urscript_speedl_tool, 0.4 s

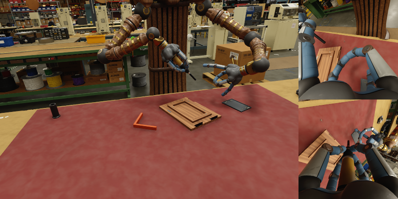R 203 347 1130, 67 74 -7, 48 -49 -73, 25, tips 0 -23 179, 22 -2 178, 2 22 178, -21 4 178. L 405 446 1133, -68 49 55, 48 -27 84, 0, tips 0 7 162, 124 0 173, 0 -7 162, -124 0 173. Base. Camera 589, -2 44 90, 100 5 0

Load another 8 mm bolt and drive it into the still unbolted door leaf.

speedl(in_tool([-0.113, 0.115, 0.013, 0.61, -0.51, -0.24]), a=5) # right
rq_move(242) # right
set_thumb([0.000, 0.000, 0.000]) # right
set_index([0.000, 0.000, 0.000]) # right
set_middle([0.000, 0.000, 0.000]) # right
set_ring([0.000, 0.000, 0.000]) # right
speedl(in_tool([-0.004, 0.004, -0.008, 0.00, 0.00, 0.00]), a=5) # left
rq_move(255) # left
set_thumb([0.000, 0.000, 0.000]) # left
set_index([0.000, 0.000, 0.000]) # left
set_middle([0.000, 0.000, 0.000]) # left
set_ring([0.000, 0.000, 0.000]) # left
set_base([0.000, 0.000, 0.000])
